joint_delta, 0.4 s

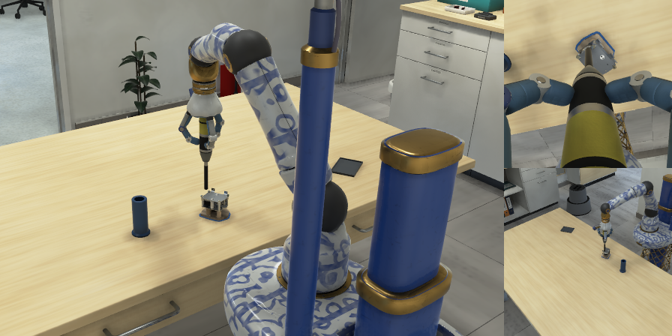R joints -23 30 -40 88 19 70 115, 545 -48 203, 0 -2 -100, -70 -71 2, 29, tips 0 -21 132, 22 12 132, -18 10 132. Torso joints 455. Base. Camera -744 821 884, 70 -56 -43, -61 -79 3

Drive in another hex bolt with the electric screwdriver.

R510503500501502496489485t500515489i481488486m518489486 B500500500
